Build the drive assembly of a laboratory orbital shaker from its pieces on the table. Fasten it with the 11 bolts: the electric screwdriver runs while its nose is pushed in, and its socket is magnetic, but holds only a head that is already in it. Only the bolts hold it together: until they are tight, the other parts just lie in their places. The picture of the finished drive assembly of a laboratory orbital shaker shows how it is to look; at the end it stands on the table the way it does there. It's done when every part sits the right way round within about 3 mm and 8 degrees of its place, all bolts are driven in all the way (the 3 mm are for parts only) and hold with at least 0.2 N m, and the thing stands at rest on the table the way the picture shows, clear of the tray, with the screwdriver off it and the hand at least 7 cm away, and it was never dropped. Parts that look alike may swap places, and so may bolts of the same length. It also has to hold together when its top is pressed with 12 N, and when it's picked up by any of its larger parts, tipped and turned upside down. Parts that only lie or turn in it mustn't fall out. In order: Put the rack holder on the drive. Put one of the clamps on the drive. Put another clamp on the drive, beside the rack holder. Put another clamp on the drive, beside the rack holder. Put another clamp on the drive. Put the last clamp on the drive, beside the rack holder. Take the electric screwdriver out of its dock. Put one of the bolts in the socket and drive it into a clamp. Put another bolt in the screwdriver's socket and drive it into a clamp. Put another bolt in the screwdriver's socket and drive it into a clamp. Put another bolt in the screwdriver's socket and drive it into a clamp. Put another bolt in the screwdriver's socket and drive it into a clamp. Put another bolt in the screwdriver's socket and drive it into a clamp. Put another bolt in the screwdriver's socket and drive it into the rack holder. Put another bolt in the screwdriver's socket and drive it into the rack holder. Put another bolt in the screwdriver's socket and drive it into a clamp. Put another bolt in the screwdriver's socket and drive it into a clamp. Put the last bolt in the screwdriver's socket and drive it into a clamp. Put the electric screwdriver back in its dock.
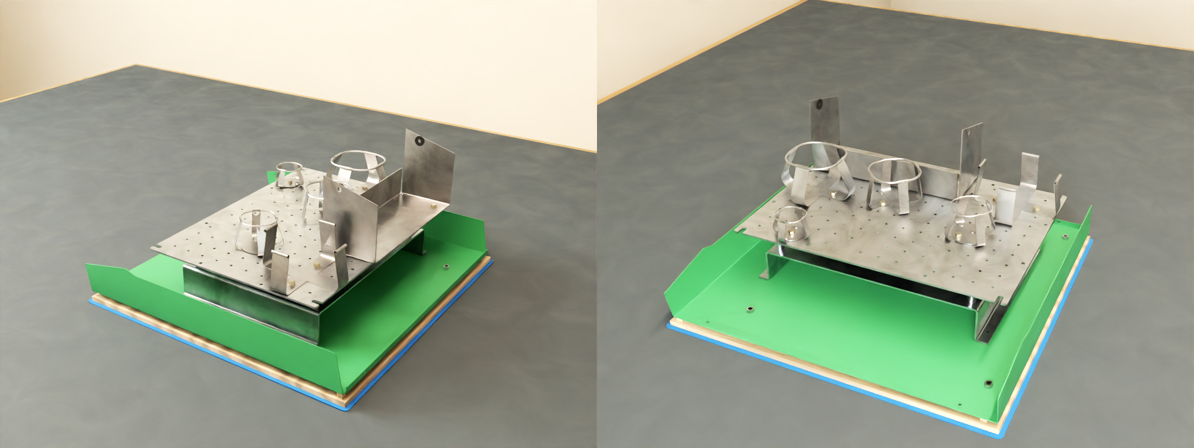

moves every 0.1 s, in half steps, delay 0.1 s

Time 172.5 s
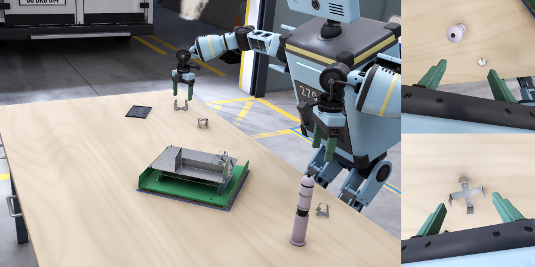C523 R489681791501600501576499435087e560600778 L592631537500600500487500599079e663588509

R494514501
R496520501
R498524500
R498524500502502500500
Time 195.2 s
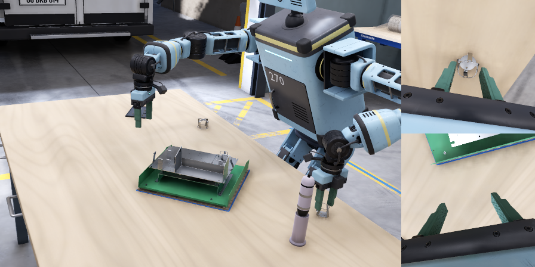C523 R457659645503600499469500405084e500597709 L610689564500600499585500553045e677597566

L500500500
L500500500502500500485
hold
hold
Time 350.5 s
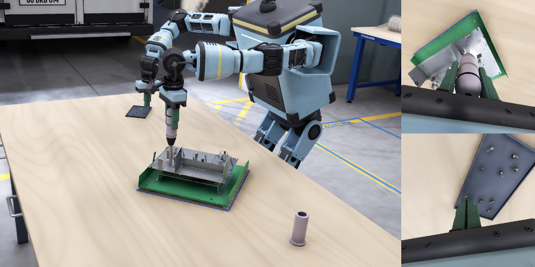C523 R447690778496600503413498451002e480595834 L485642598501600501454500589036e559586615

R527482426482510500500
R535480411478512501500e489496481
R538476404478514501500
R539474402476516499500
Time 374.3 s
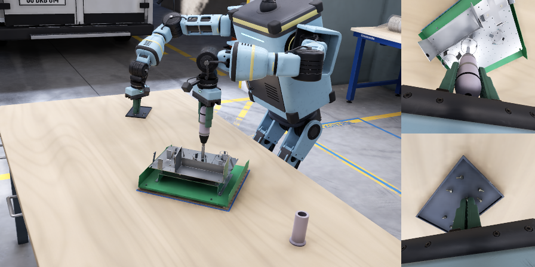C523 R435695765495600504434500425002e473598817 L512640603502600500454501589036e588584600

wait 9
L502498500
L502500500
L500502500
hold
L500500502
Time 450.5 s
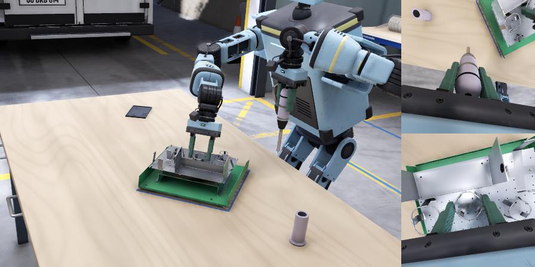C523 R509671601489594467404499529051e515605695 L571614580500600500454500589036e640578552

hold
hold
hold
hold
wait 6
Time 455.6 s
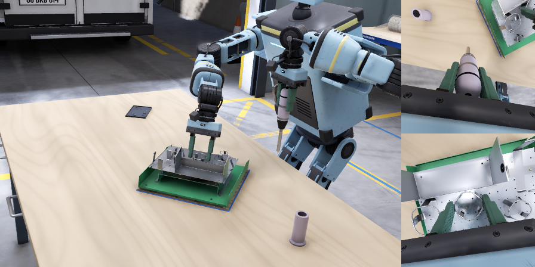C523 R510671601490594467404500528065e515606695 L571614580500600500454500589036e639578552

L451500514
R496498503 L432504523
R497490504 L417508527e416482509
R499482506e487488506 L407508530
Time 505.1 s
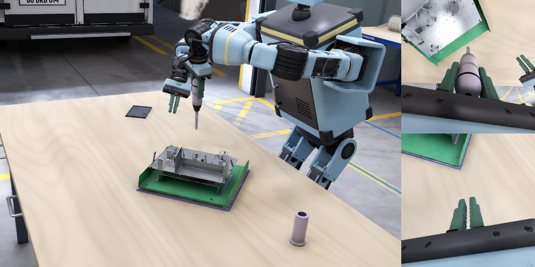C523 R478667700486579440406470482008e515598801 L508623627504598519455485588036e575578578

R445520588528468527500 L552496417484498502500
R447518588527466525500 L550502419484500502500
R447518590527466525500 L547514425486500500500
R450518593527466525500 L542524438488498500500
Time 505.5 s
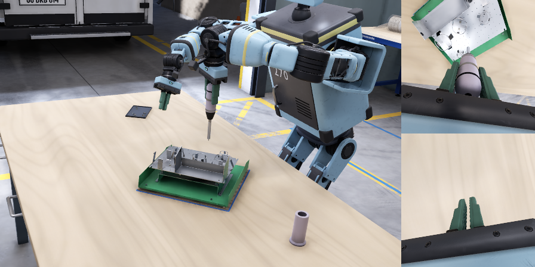C523 R467671719484586452421460454008e518597805 L519624609502600507455494589036e587576567

R450518593529466522500 L532534455490498499500e537508475
R448520592529466518500 L522540471494500501500
R447522590528464516500 L510542485
R448526592530464516500 L503544494
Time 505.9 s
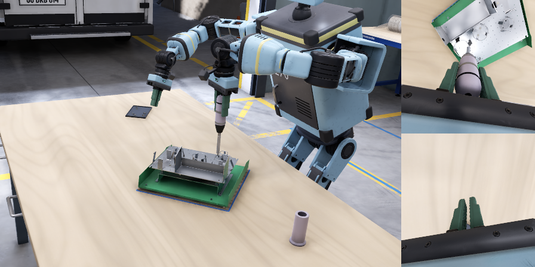C523 R455675739481592466442461428008e519596806 L526632600502600501454500589036e593580563

R444522594530464516500 L502530498
R444520594530462514500e489498489 L502516502
R446518592530462512500 L500504502498500500500
R445516588530462510500
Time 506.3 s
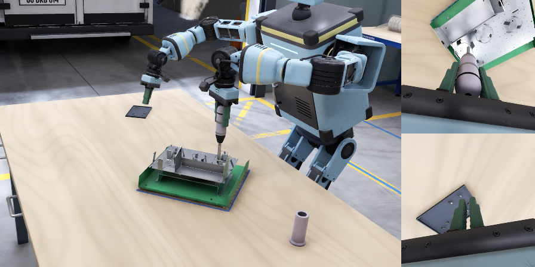C523 R444680759478596481469475408008e517596804 L526638600502600501454500589036e593582563

R449518587529464508500
R454516581527468507500 L500498500
R464514563523474505500
R474514546517480504500
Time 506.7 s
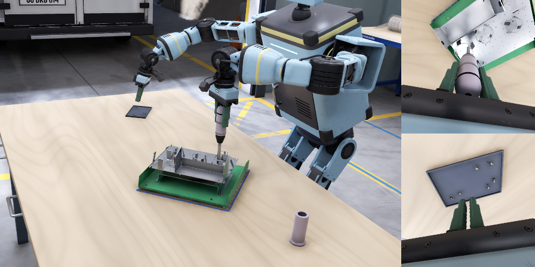C523 R433683777476597495495493400008e514599799 L526638600502600501454500589036e592582563

R484522528510488503500
R490528513506494503500
R497526506
R500518502
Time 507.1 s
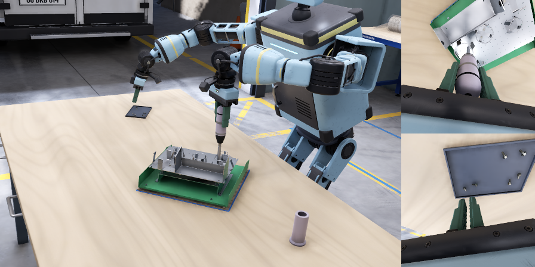C523 R430688783475597500503500400008e512602797 L526638600502600501454500589036e593582563

R500508500
hold
hold
hold
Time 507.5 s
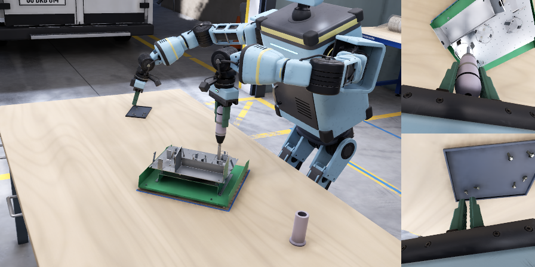C523 R430690783474597500503500400008e512602796 L526638600502600501454500589036e593582563

hold
hold
hold
hold
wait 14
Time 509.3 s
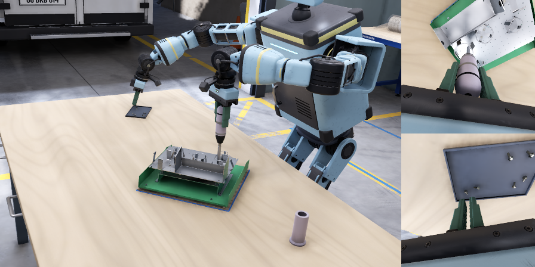C523 R430690783474597500503500400008e512602796 L526638600502600501454500589036e593582563

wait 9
R500502500
R500506500 L500500500e500494500
R502512500 L498504498
R502516500 L498504498
R500514500e495500493 L498502500
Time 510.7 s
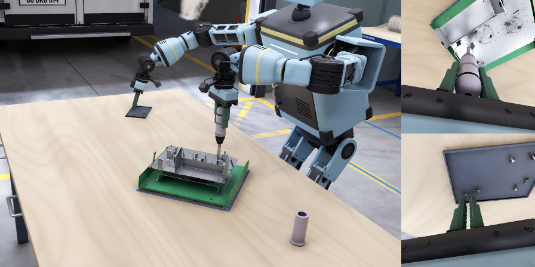C523 R430692783475597500503500400008e512603796 L525639600502600501454500589036e592582563

R500512500 L500502500
R498508500500500500503 L500502500
R500506502500500500503 L500502500
R500502500500500500497
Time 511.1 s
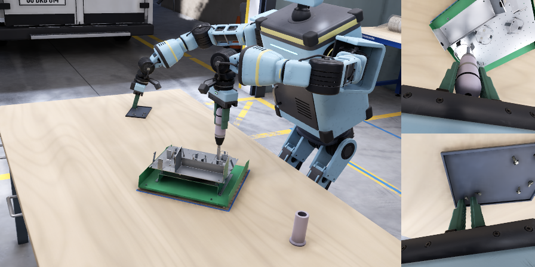C523 R430694783474597500503500400011e511604795 L525640600502600501454500589036e592582563

L500500502
L500500502
R504502499
R506502499
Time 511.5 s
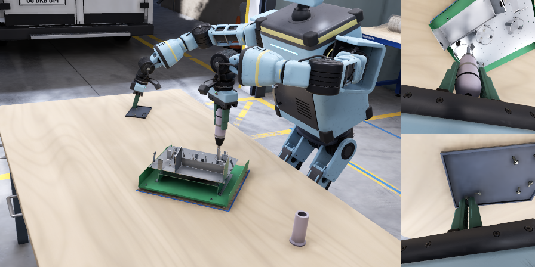C523 R430694783474597500503500400005e511604795 L525640600502600501454500589036e592583563

R508504499
hold
L500498500
R502504502500500498495
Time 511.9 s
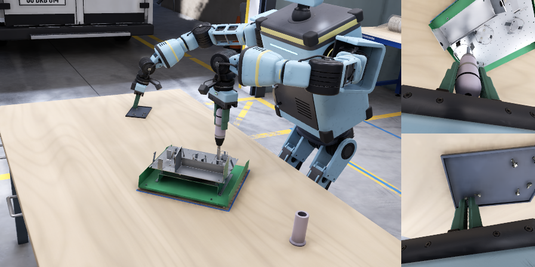C523 R431694782474597500503500400005e511603795 L525640600502600501454500589036e592583563

hold
R502504502
hold
hold
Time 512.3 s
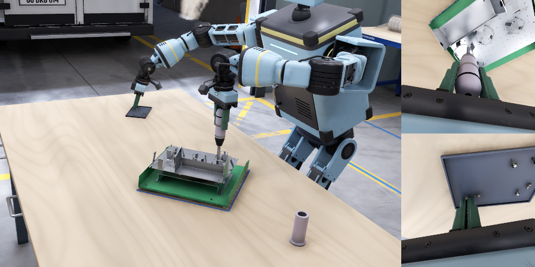C523 R431694782474597499503500400002e511603795 L525640600502600501454500589036e592583563

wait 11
L498500500
L498502500
L500502500
L500502500
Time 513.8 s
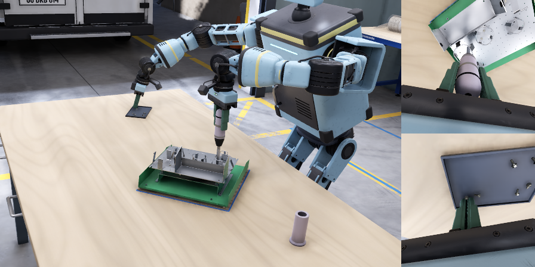C523 R431694782474597499503500400002e511603795 L525641600502600501454500589036e592583563

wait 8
L500500500
L500498500
L500496500
L500498500
hold
L498500500
L498500500
hold
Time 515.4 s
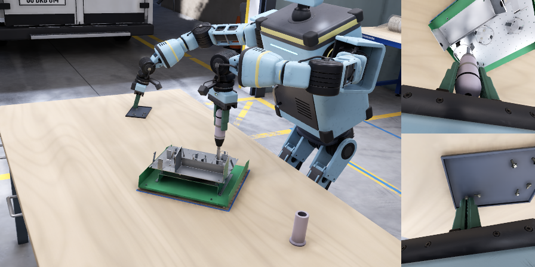C523 R431694782475597499503500400002e511603795 L525641600502600501454500589036e592583563

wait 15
R500500502 L500502500
R502494502 L500504500
R503484494498502500500 L500508502
R506478485496504501500 L500512502
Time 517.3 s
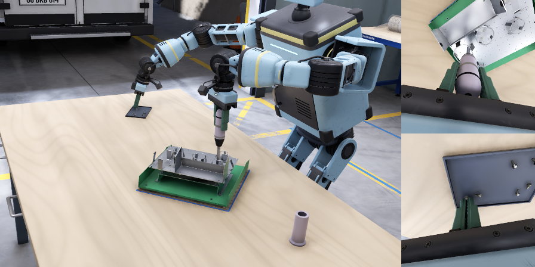C523 R432693782475597499502500400002e512602796 L525641600502600501454500589036e592583563

R512478470492510499500 L500514500
R522484455487518496500 L500514500
R534484439483526494500
R542482424479530495500
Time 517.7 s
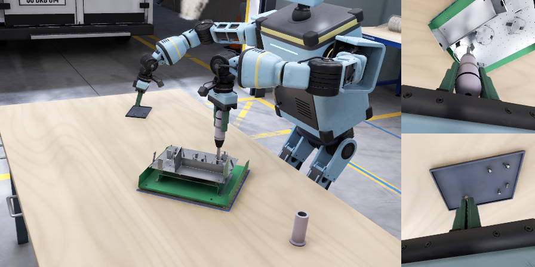C523 R436689773476597494489491401002e514600800 L525642600502600500454501589036e592584563

R545480413477534493500
R545480409477536491500
R544480407476536489500
R547480411476538487500e500488502
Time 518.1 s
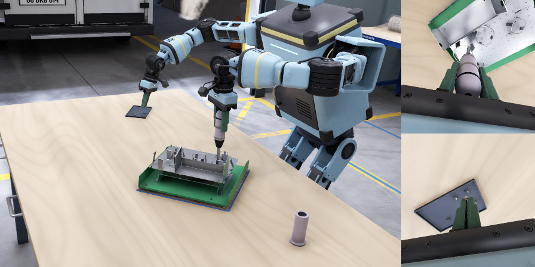C523 R446684754479596484463477410002e516598802 L525642600502600500454501589036e592584563

R551478411474538487500
R553476410476536487500
R551476413476536485500
R549474413476536483500
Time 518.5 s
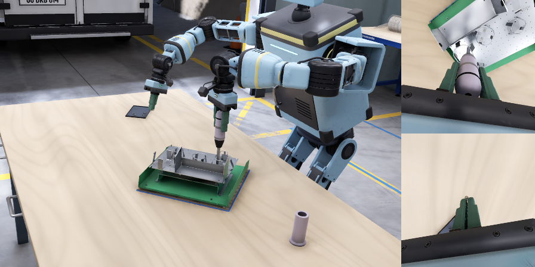C523 R458679735482594472438467429002e516597802 L525642600502600500454501589036e592584563

R546478409478536483500
R544486405478536483500
R544486405477536481500e480500474
R546480409479534479500
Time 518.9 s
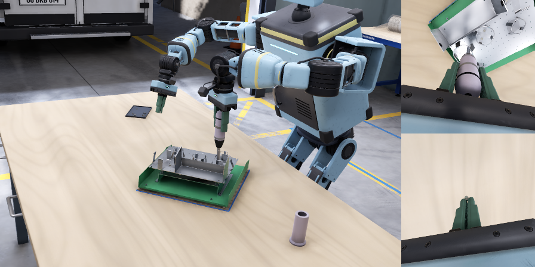C523 R467675715485591461417467455002e513598798 L525642600502600500454501589036e592584563

R549476411479534479500
R553480412479534477500
R553480412479534477500
R551482411481532476500e475508461
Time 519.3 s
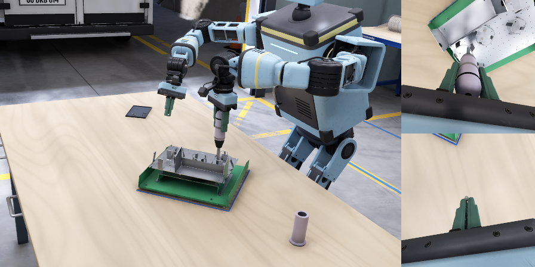C523 R478670695488586451404476482002e508599792 L525642600502600500454501589036e592584563

R549484411480530474500
R547480413482530474500
R539480428485526478500
R531484443488522483500
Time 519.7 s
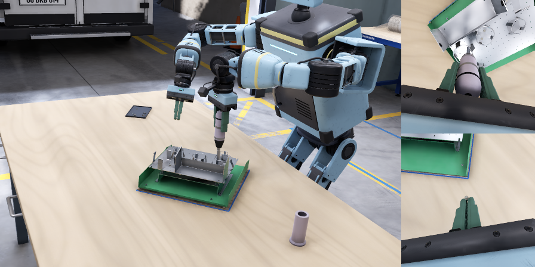C523 R488666677491581442400493505002e503602783 L525642600502600500453500588036e592584563

R521490459490516489500
R511496474493510493500
R504500487
hold
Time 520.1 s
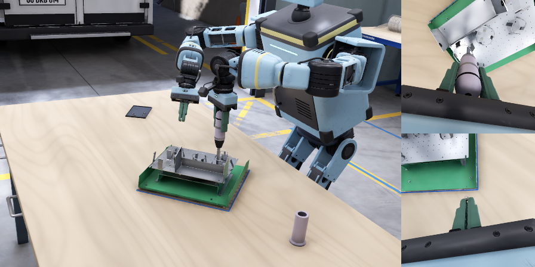C523 R492665671491579439401500514002e502604780 L525642600502600500454501589036e592584563

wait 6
R500500500
hold
hold
hold
L500504500
L500498500
L500486500
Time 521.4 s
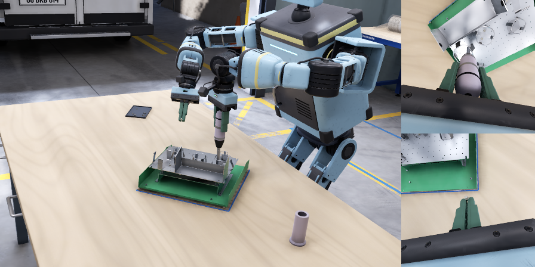C523 R492665671491578439401500514002e502604780 L525642600502600500454501589036e592584563

L502470502e500480502
L501450506
L497442510502500500500
L488448520504500499500
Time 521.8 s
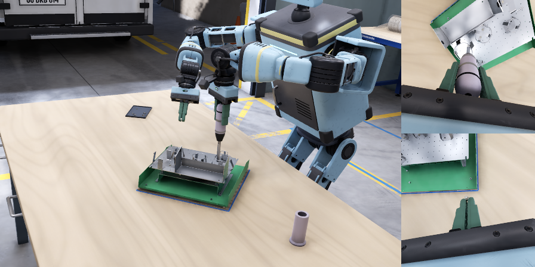C523 R492665671491578439401499514002e502604780 L525633601502600501454500589036e592580563

L476458533506500499500
L462472551510500499500
L452482567514502498500e449494539
L444488580516502500500
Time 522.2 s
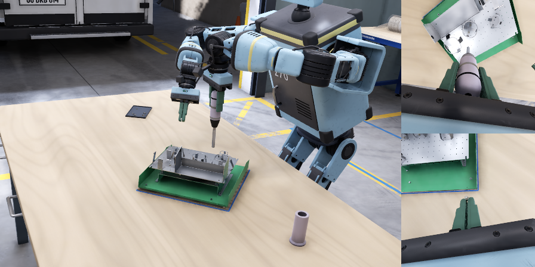C523 R491665671491579439401500514002e502604780 L518627611503600509454494589036e583578570

L439486587518502500500
L435488591518502500500
L433488590518502500500e438506569
L433490590518500500500
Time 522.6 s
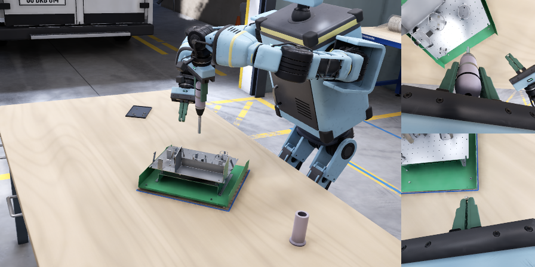C523 R491665671491579439401500514002e502604780 L504624631504598522456482588036e570579583

L435494587518500500500
L442496580518502500500
L452494565514502500500e463504569
L464496551512500498500
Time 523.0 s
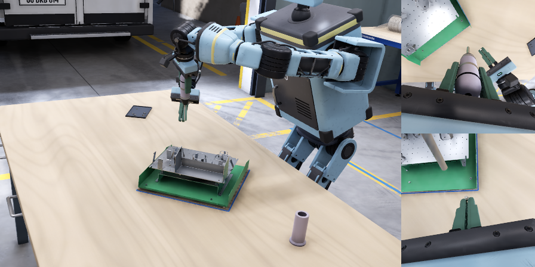C523 R491665671491579439401500514002e502604780 L492623648506594534456472585036e559581600

L478502535508500499500
L489510524
L494514513
L499512508
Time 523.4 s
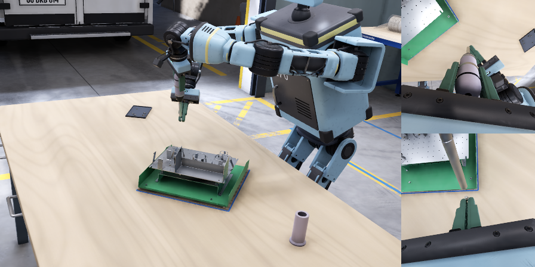C523 R491665671491579439401500514002e502604780 L488625654506593537456469584036e556583606

hold
hold
hold
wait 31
L502500502
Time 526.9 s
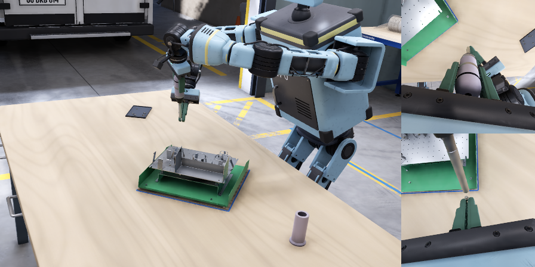C523 R491665671491579439401500514002e502604780 L488626654506593537456469584036e556584606

L505502505
L505504507
R500498500 L503504508
L503504506
